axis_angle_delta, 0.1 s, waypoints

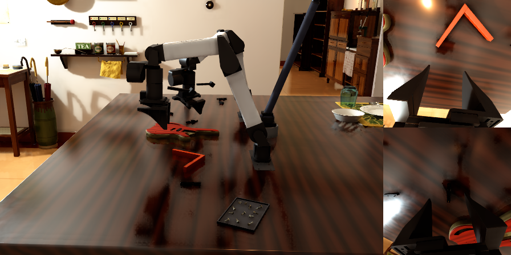R 313 -184 824, 3 -17 -99, -68 72 -14, 75. L 400 297 889, 3 2 -100, 1 100 2, 75. Camera 263 1599 1262, 4 -96 -28, -100 -4 1

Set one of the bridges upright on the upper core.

right position: 0.3 -0.1 -0.1; rotation: 0.30 0.27 0.92 17.3
left position: 0.0 0.0 0.0
